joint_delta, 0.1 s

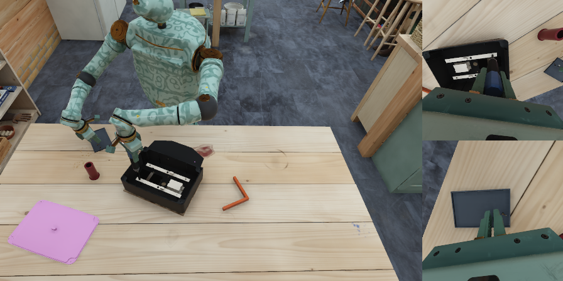R joints 49 29 -49 83 112 -132 -73, 448 -199 41, -30 10 -95, 34 94 -1, 7. L joints 102 30 -97 88 125 -102 74, 536 146 226, 1 -1 -100, -26 -97 0, 27. Torso joints 320. Base. Camera 966 694 1083, -59 -28 -76, -47 88 4

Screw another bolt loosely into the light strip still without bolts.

R500500500500500500500502 L500497500495502498498473
